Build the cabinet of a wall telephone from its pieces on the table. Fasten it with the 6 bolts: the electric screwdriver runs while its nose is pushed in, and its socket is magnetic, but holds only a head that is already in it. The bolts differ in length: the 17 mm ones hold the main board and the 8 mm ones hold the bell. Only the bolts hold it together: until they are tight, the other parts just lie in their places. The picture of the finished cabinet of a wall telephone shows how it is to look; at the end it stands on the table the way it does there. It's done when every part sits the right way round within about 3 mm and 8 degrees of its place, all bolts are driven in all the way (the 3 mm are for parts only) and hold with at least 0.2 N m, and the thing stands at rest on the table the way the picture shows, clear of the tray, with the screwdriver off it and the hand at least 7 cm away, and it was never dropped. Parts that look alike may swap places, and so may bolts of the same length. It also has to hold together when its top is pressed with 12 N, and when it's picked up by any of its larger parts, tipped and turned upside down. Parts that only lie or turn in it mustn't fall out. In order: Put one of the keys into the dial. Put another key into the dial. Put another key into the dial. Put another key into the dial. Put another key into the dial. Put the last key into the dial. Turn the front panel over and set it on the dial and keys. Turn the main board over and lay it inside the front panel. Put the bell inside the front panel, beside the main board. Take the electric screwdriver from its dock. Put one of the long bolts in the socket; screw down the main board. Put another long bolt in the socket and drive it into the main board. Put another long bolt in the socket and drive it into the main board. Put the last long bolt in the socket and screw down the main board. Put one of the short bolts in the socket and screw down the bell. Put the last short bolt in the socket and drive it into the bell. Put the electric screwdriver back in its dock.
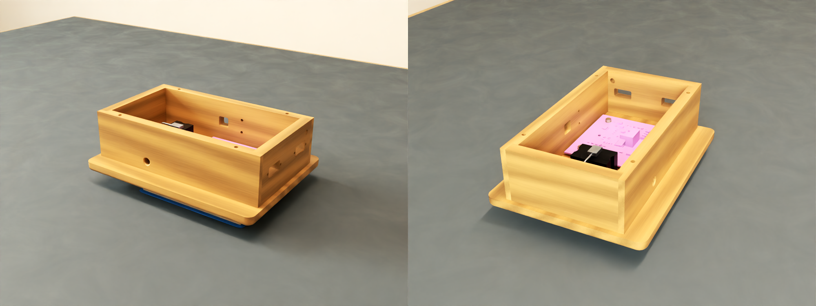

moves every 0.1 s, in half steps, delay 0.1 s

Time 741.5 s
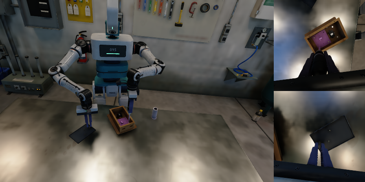C534 R434711439500600499404499473010e373636483 L503672444500600500487501599034e548617503

hold
hold
hold
hold
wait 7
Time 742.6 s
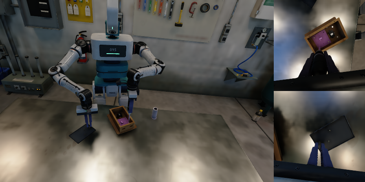C534 R434711439500600499404499473010e373636483 L503672444500600500487501599034e548617503

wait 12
L500500500
L500504500
L501508502
L501508502
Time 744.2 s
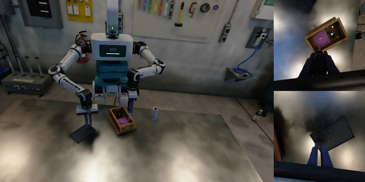C534 R434711439500600499404499473010e373636483 L503673444500600500487501599034e548618503

L501506502
L500506500
L500506500
L500504500
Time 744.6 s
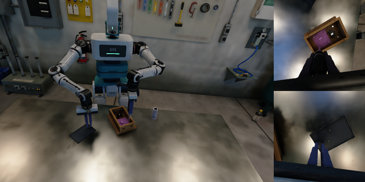C534 R434711439500600499404499473010e373636483 L503675444500600500487501599034e549619504

L500504500
L500504500
L500504500
hold
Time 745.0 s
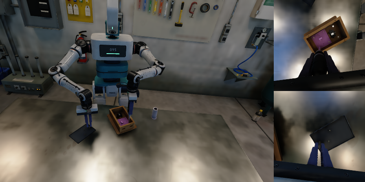C534 R434711439500600499404499473010e373636483 L503677444500600500487501599034e549620504

hold
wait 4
L498500501
L500504500
L501504497
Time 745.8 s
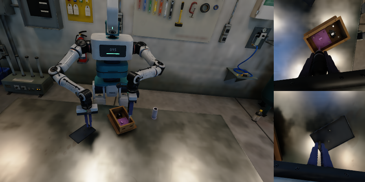C534 R434711439500600499404499473010e373636483 L503677444500600499487501599034e549620504

L502504496
L501504502
L500504507
L498504504
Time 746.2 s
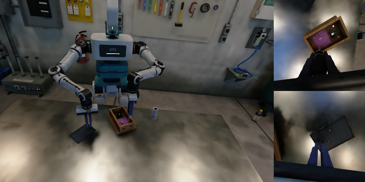C534 R434711439500600499404499473010e373636483 L503677444500600499487501599034e549620504

L495504496
L501504497
L506504501
L502504503
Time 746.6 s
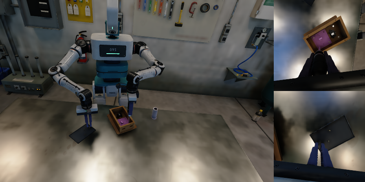C534 R433711439500600499404500473010e373636483 L503678444501600500487500599034e548620503

L495504503
L496504500
L499504498
L502504499
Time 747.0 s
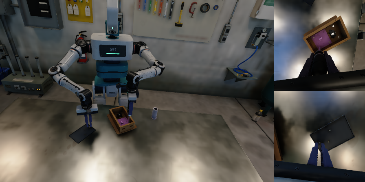C534 R434711439500600499404499473010e373636483 L503678444501600499487501599034e548620504

hold
hold
hold
hold
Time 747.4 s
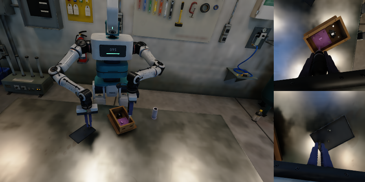C534 R434711439500600499404499473010e373636483 L503678444500600500487501599034e548620504

hold
hold
L500508500
L500510500
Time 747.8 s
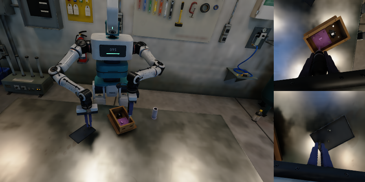C534 R434711439500600499404499473010e373636483 L503678444500600500487501599034e548620504

L500510500
L500510500
L500510500
L500510500
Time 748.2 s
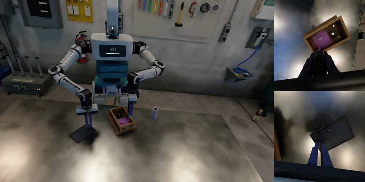C534 R434711439500600499404499473010e373636483 L503678444501600499487501599034e548621504

hold
L498510501
hold
hold
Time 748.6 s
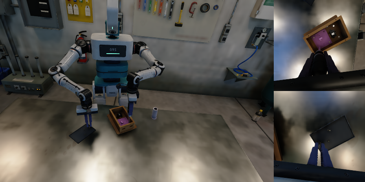C534 R434711439500600499404499473010e373636483 L503678444501600499487501599034e548621504

Le495524503
L500512500
hold
hold
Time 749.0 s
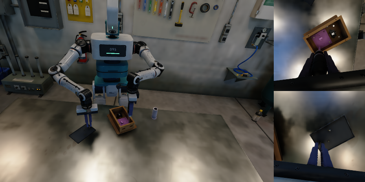C534 R434711439500600499404499473010e374635483 L504678444501600499487501599034e548623504

hold
hold
hold
hold
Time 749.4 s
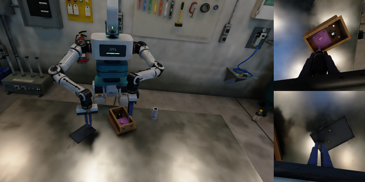C534 R434711439500600499404499473010e374635483 L503678444501600499487501599034e547623504

hold
L498512501
hold
hold
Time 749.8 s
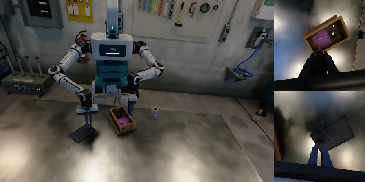C534 R434711439500600499404499473010e374635483 L503678444501600499487501599034e548623504

hold
hold
hold
hold
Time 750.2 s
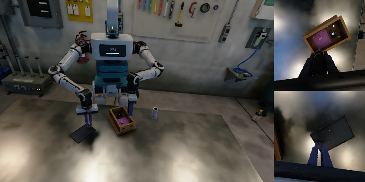C534 R434711439500600499404499473010e374635483 L503678444501600499487501599034e548623504

hold
hold
hold
hold
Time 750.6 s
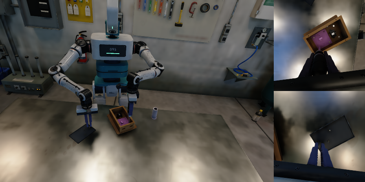C534 R434711439500600499404499473010e374635483 L503678444501600499487501599034e548623504

hold
hold
hold
hold
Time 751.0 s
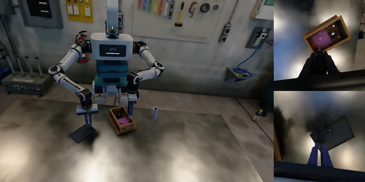C534 R434711439500600499404499473010e374635483 L503678444501600499487501599034e547623504

hold
hold
hold
hold
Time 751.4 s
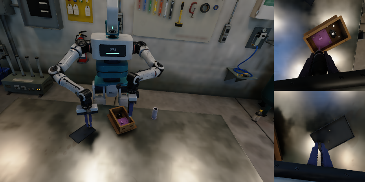C534 R434711439500600499404499473010e374635483 L503678444501600499487501599034e548623504

hold
hold
L498508501
L498498501
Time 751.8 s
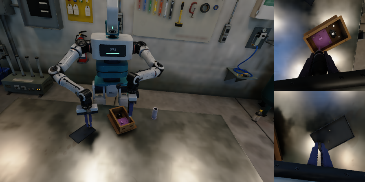C534 R434711439500600499404499473010e374635483 L503678444501600499487501599034e547623504

L498490501
L503494501
L506498501
L496498505
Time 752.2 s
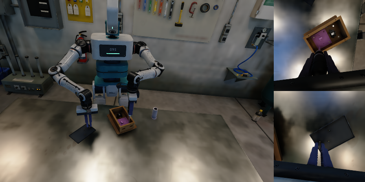C534 R434711439500600499404499473010e373635483 L504677444500600500487500599034e548623504

L489498505
L495498496
L502498492
L504496500
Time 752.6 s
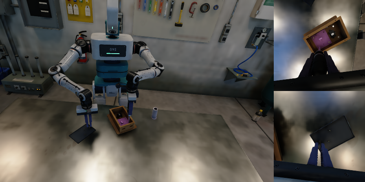C534 R434711439500600499404499473010e373635483 L503677444501600500487500599034e547623504

L503496508
L495498503
R500500500 L491500494
L501500494
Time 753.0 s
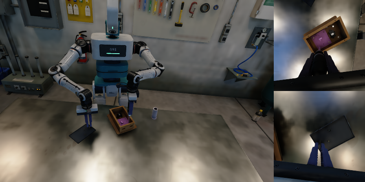C534 R434711439500600499404499473010e374635483 L503677444501600499487501599034e548623504

L508498502
L503498508
L493498507
L494498502
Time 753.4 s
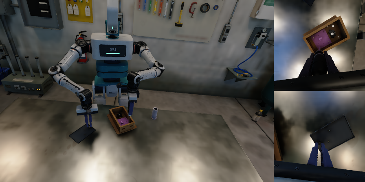C534 R434711439500600499404499473010e374635483 L503677445500600499487501599034e548623504

L500498496
hold
hold
hold
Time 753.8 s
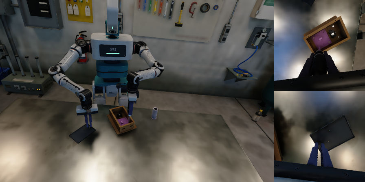C534 R434711439500600499404499473010e374635483 L503677444501600500487500599034e547623504

hold
hold
hold
L500500500
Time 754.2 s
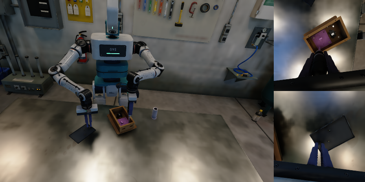C534 R434711439500600499404499473010e374635483 L503677444501600499487501599034e547623504

L500506500
L498508501
L498510501
L498510501
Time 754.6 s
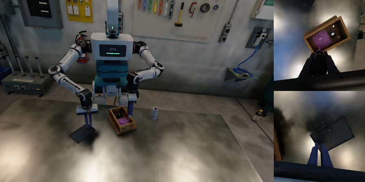C534 R434711439500600499404499473010e374635483 L503678444501600499487501599034e547623504

L500510500
L500510500
hold
hold
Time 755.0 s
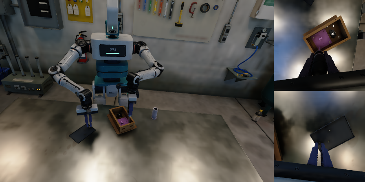C534 R434711439500600499404499473010e374635483 L503678444501600500487501599034e547623504

hold
hold
L498510501e498520504
hold
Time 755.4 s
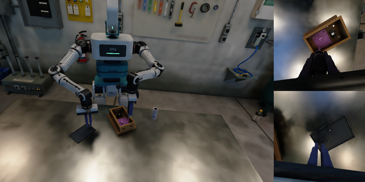C534 R434711439500600499404499473010e374635483 L503678444501600500487501599034e547623504

L497510499
L497510499
hold
L498510501
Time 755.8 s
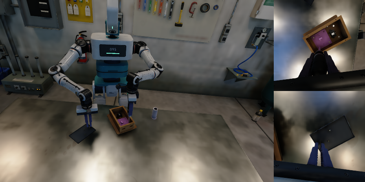C534 R434711439500600499404499473010e374635483 L503679444501600500487501599034e546625504

hold
hold
L497512499
hold
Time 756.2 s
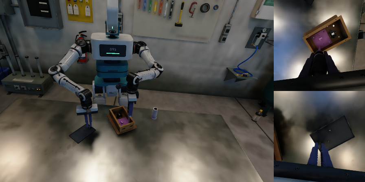C534 R434711439500600499404499473010e374635483 L503679444501600499487501599034e546625504

hold
hold
hold
L498510501
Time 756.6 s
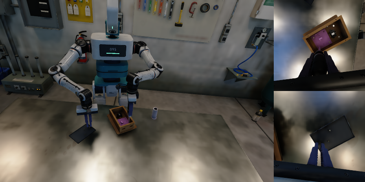C534 R434711439500600499404499473010e374635483 L503679444502600500487501599034e546625504

L498512501
hold
hold
hold
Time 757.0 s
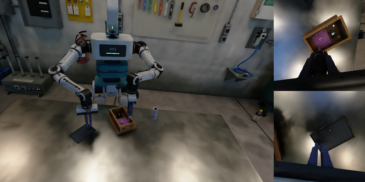C534 R434711439500600499404499473010e374635483 L503679444501600499487501599034e546625504

hold
hold
L497512499
hold
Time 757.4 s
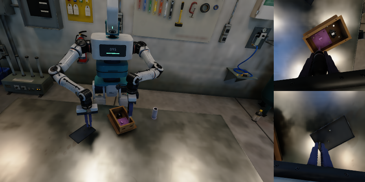C534 R434711439500600499404499473010e374635483 L503679444501600499487501599034e546625504

hold
hold
hold
hold
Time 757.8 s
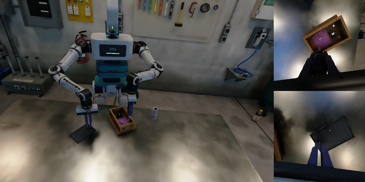C534 R434711439500600499404499473010e374635483 L503679444502600500487501599034e546625504

L498512501
hold
hold
hold
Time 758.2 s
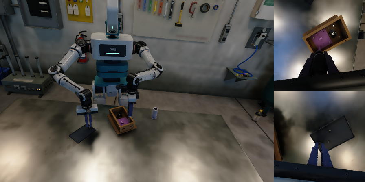C534 R434711439500600499404499473010e374635483 L503680444501600499487501599034e546626504

hold
hold
hold
hold
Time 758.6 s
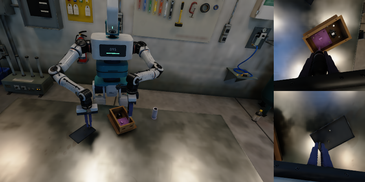C534 R434711439500600499404499473010e374635483 L503680444501600499487501599034e546626504

hold
L498512501
hold
hold
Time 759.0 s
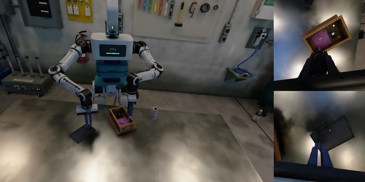C534 R434711439500600499404499473010e374635483 L503680444501600499487501599034e546626504

hold
R504502491500502500500
R507502474500506500500
R508504469500506500500 L497512499
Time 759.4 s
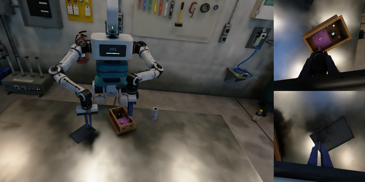C534 R434711438500600499403499475010e374635483 L503680444501600499487501599034e547626504

R507510477500504500500
R503512486500504500500
R500512493
R499510498
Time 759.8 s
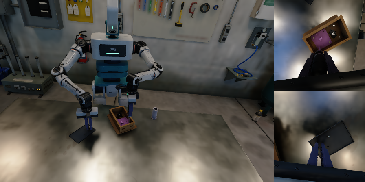C534 R435713433500600499402500478010e379636482 L503680444502600500487501599034e546626504

R500508500
R500506500
hold
hold
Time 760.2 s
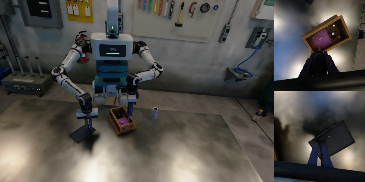C534 R435714433500600499402500478010e379636482 L503680444502600500487501599034e546626504

R500500500500500500497
hold
hold
R499502498500500500507 L498512501
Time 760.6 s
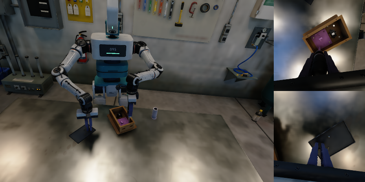C534 R435714434500600499402499478010e379636482 L503680444502600500487501599034e546626504

hold
R499500498500500500497
hold
hold
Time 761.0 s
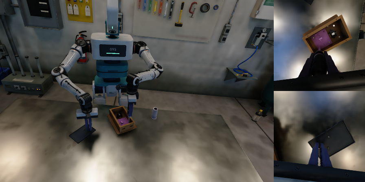C534 R435714433500600499402499478007e379636482 L503680444501600499487501599034e546626504

R502502499500500500507
R502502499500500500507
hold
hold
